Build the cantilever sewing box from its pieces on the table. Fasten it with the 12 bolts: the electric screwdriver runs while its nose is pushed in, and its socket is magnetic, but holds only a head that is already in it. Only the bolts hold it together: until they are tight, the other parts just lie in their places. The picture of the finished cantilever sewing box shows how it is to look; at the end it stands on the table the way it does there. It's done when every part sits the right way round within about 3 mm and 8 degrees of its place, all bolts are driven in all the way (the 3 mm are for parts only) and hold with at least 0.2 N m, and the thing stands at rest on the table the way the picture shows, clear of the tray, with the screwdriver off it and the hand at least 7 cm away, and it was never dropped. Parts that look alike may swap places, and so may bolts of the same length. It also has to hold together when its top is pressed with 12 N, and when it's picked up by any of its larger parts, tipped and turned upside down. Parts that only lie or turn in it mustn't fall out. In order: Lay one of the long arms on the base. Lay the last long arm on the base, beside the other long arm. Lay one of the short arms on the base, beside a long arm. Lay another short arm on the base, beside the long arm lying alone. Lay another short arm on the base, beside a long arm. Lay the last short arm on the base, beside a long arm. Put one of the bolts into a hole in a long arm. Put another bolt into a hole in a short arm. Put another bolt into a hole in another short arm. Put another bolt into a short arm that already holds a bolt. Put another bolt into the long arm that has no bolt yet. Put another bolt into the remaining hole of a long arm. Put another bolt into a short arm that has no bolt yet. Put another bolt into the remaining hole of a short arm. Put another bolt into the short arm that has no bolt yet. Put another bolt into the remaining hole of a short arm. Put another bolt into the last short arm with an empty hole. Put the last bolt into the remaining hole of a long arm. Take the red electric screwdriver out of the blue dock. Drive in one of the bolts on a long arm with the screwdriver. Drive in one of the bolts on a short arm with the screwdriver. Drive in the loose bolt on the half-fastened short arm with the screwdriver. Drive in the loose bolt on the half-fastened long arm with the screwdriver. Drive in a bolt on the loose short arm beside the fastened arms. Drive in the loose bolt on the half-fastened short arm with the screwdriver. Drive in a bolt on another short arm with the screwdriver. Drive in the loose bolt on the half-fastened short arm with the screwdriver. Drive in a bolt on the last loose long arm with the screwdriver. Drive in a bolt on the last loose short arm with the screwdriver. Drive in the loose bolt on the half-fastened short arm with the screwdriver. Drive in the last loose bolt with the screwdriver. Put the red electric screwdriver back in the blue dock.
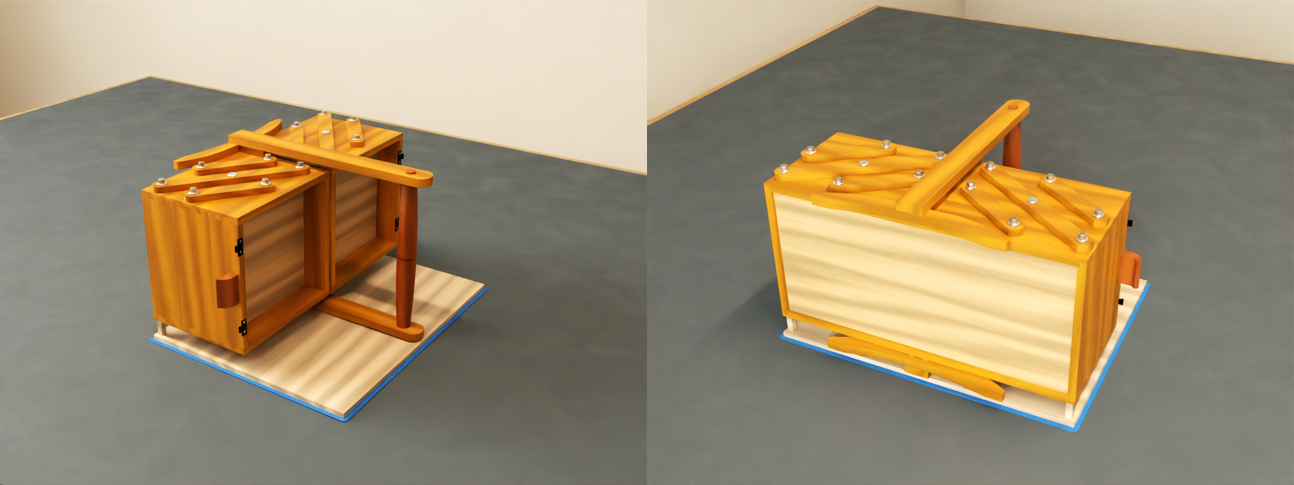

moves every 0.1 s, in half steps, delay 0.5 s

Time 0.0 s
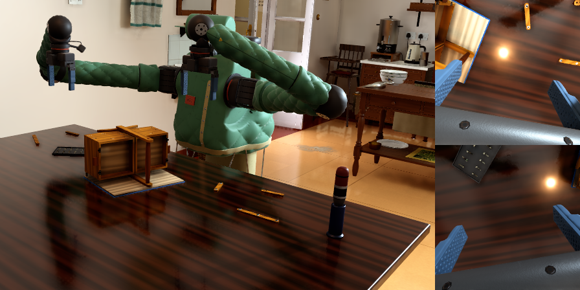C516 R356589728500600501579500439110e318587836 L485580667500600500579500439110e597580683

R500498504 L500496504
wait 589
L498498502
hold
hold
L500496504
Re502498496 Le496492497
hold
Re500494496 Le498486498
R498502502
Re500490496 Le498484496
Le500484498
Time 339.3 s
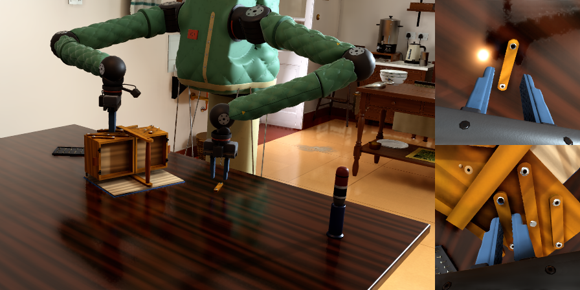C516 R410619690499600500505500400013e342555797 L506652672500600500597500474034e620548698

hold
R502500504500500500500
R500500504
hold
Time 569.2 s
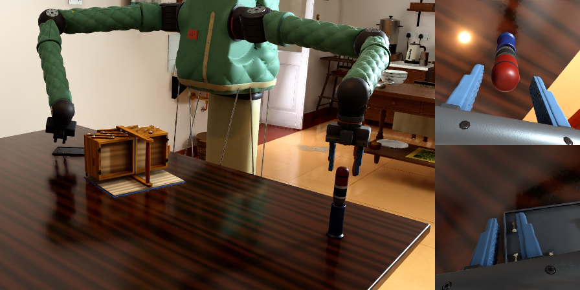C516 R342651763474573564597517520022e322535825 L589613586500600500592500462059e632533705

hold
hold
hold
hold
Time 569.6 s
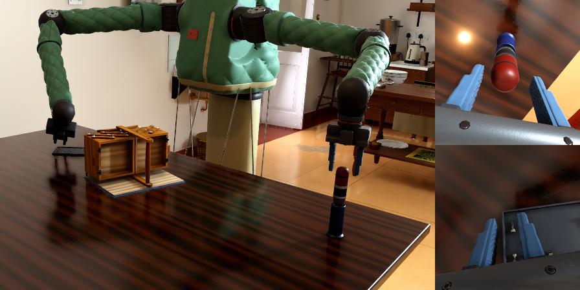C516 R343652763474573563597517520025e322535825 L589613586500600500592500462059e632533705

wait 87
R498502504500502500492
R498512504500504500500
R500518504500506500500
R500520502498506500500
R500518502
R498512504
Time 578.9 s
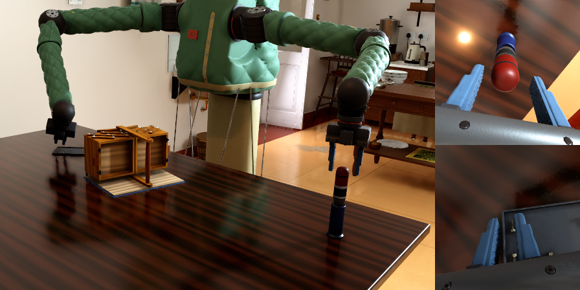C516 R343652763474573563597517520020e322536824 L589613586500600500592500462059e632533705

R500506504
hold
R498502504500500500489
hold
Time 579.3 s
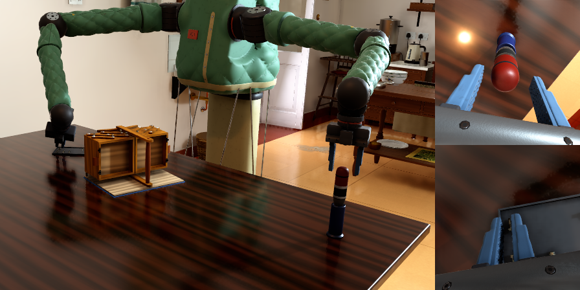C516 R342656763477573564597517516012e322538824 L589613586500600500592500462059e632533705

hold
hold
hold
hold
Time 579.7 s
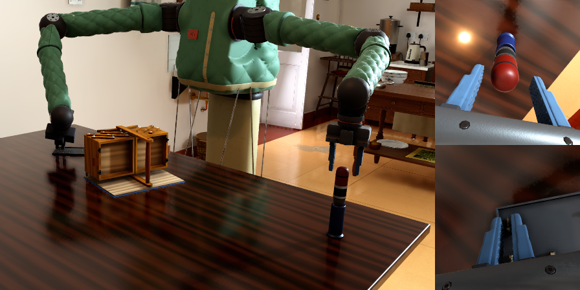C516 R342657763477573564597517516011e323539824 L590613586500600500592500462059e632533705

hold
hold
hold
hold
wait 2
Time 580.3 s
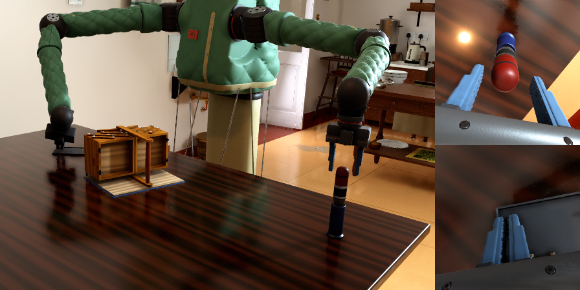C516 R342657763477573564597517516006e323539824 L589613586500600500592500462059e632533705

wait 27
R500492502
R503474496
R514452482494500501500e504474485
R527436460486500500500
R538430445475500497500
R541434439465500496500
R542440434457500495500
R544444430455498495500
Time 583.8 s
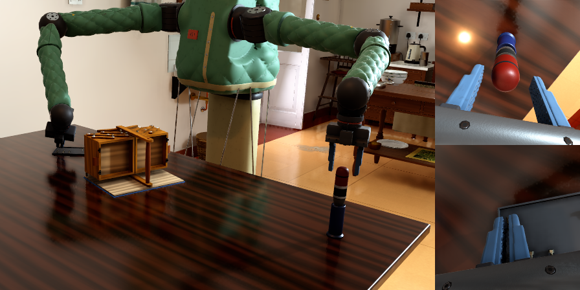C516 R343654762477573564597517516006e322538824 L589613586500600500592500462059e632533705

R543446426453498494500
R544448428453500494500
R546452430455500493500e498492502
R546454428455500493500
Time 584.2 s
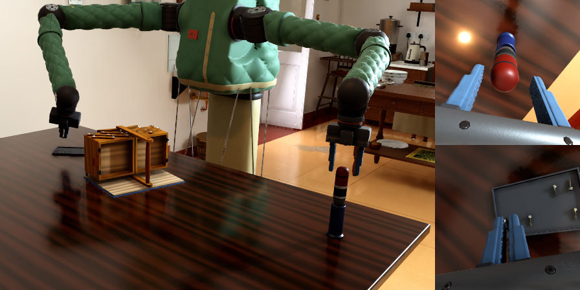C516 R351640750478585548597519512006e321530825 L590613586500600500592500462059e632533705

R545454426453500492500
R544458428453500492500
R545458426452500490500
R547462426454500489500
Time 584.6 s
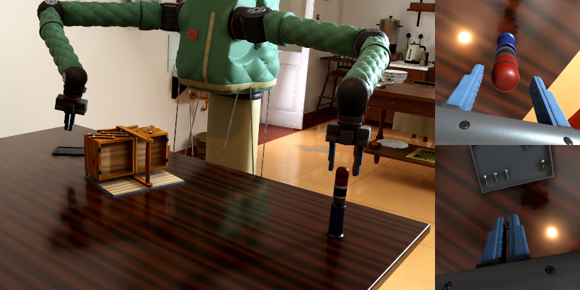C516 R360630734481597517598518506006e319525829 L589613586500600500592500462059e632533705

R547466426454500489500
R549470426454500489500e508534483
R551474423456498489500 Le482510486
R551476423458498489500
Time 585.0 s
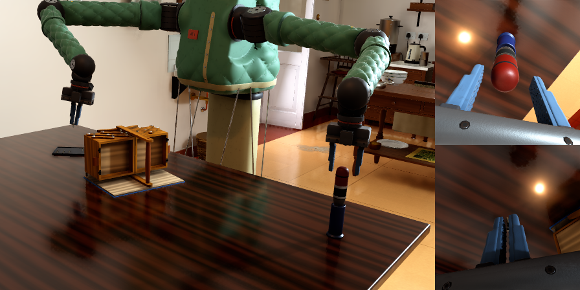C516 R370620718486598484599514501006e319525832 L589613586500600500592500462059e632533705

R548486428467500492500
R540490433477500495500
R532502448488500497500
R518516470
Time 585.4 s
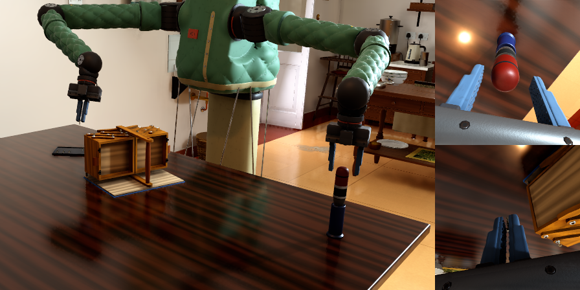C516 R380613701493589454600506497006e319529831 L589612586500600500592500462059e632532705

R510518487
hold
hold
R500498504
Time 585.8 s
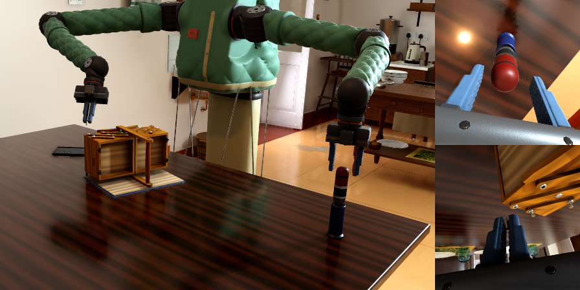C516 R389611686498578437600500497006e322538825 L589613586500600500592500462059e632533705

hold
hold
hold
hold
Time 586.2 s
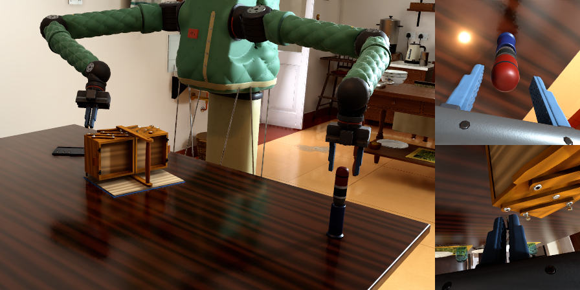C516 R391614683498577436600500497006e324541821 L589613586500600500592500462059e632533705

hold
hold
hold
hold
